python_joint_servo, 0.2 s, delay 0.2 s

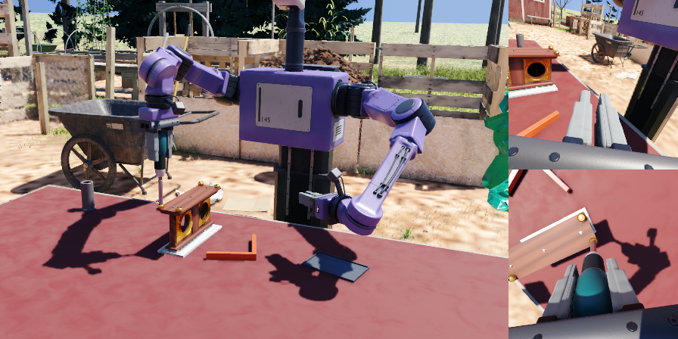R joints 114 11 61 51 89 106 -81, 635 -119 273, 1 0 -100, 98 -18 1, 35. L joints 94 46 47 69 48 -123 95, 455 217 162, -51 -85 -10, -86 51 0, 11. Torso joints 720. Base. Camera 1642 650 593, -86 -43 -27, -45 89 2
right.servo_j([1.987, 0.199, 1.060, 0.887, 1.562, 1.851, -1.406])
right.gripper.move(0.035)
left.servo_j([1.636, 0.810, 0.826, 1.205, 0.842, -2.148, 1.659])
left.gripper.move(0.011)
torso.move(0.720)
base.move(0.000, 0.000, 0.000)

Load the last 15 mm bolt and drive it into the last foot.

right.servo_j([1.979, 0.203, 1.061, 0.889, 1.564, 1.844, -1.405])
right.gripper.move(0.025)
left.servo_j([1.635, 0.807, 0.826, 1.201, 0.845, -2.151, 1.662])
